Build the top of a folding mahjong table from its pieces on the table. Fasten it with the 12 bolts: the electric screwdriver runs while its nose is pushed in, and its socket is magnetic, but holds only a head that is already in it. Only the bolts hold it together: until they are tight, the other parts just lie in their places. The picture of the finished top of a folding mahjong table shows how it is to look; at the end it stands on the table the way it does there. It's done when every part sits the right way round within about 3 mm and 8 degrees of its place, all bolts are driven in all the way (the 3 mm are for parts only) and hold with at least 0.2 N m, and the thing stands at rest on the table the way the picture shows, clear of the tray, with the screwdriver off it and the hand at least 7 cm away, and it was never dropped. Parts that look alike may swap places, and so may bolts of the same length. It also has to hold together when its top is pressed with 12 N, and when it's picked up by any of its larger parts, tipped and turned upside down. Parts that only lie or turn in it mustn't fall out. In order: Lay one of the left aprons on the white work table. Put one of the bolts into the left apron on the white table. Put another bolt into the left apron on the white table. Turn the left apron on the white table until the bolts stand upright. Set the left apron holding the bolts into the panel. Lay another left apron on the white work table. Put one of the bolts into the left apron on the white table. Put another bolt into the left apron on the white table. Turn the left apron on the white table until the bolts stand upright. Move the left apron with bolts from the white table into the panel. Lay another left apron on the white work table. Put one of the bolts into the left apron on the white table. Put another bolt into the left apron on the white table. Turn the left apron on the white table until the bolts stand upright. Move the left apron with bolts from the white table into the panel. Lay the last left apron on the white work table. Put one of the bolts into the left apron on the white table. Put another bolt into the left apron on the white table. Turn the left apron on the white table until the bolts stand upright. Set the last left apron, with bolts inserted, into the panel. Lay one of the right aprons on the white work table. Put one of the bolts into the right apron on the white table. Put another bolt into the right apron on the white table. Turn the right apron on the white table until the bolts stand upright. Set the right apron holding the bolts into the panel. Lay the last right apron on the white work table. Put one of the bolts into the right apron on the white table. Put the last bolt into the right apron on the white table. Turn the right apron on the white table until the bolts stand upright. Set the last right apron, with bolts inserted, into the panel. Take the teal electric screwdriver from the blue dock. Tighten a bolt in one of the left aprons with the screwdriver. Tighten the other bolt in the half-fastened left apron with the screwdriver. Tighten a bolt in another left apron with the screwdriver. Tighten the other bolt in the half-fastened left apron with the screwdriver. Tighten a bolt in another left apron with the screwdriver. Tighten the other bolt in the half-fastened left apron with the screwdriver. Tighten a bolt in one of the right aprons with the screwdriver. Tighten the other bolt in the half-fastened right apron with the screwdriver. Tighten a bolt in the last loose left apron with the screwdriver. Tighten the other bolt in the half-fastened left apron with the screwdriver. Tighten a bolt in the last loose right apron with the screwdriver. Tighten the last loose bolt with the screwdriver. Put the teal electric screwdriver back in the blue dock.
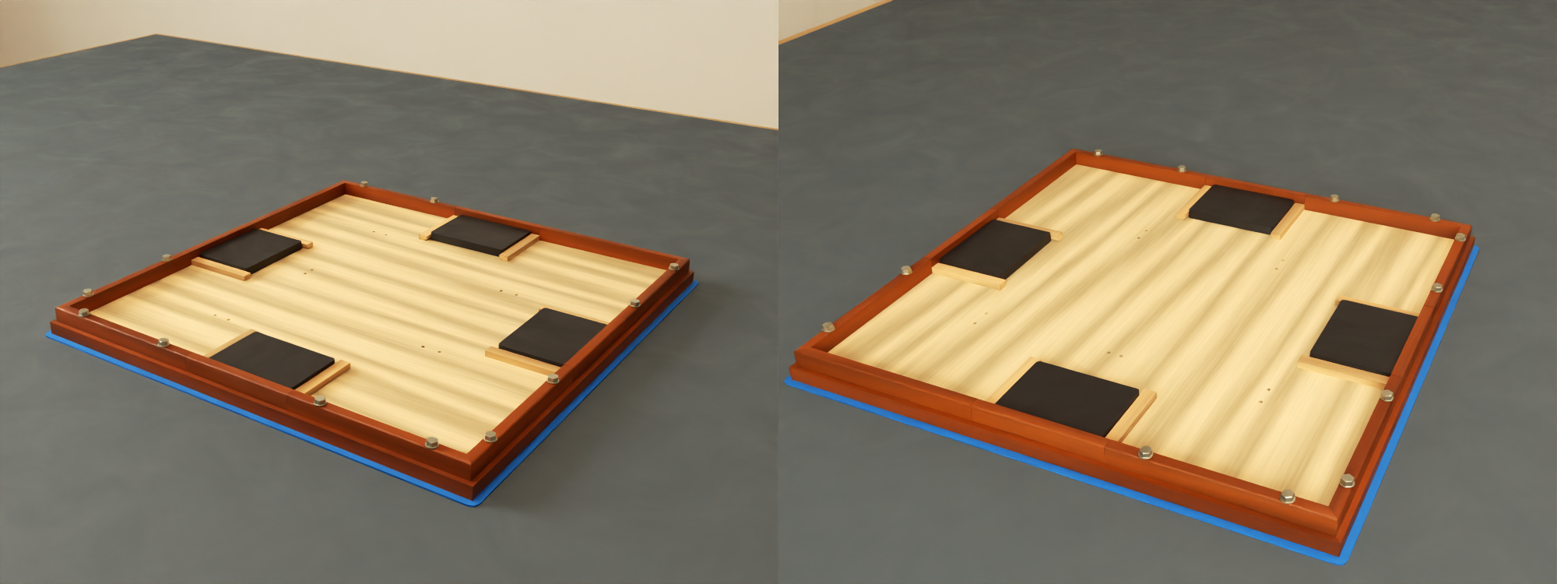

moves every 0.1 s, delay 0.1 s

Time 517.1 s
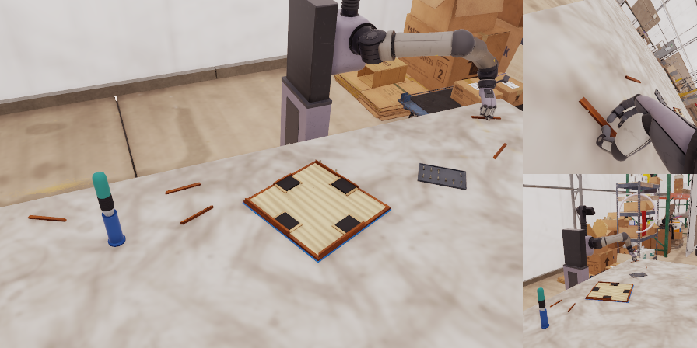C537 R717723640500600501494501400003t515529590i515551591m505538553r491536546e666641624

Rt500495500i499505500m500500505r501498505
Rm500500505r501498506
Rm500500505r500499505
Rm500499504
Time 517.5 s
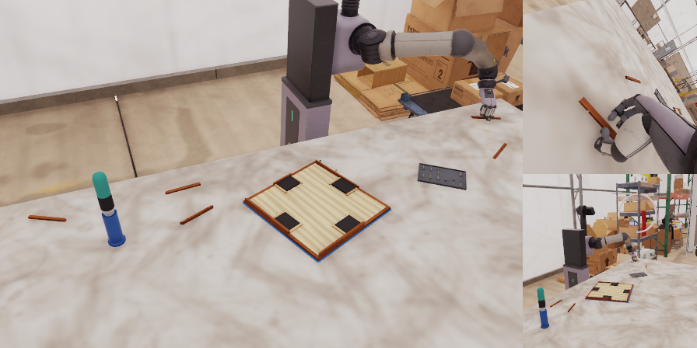C537 R717723640500600501494501400009t515524590i515555591m505537558r492534551e666641624

Rm500499503r500500502
hold
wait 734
R499498500
R498493499
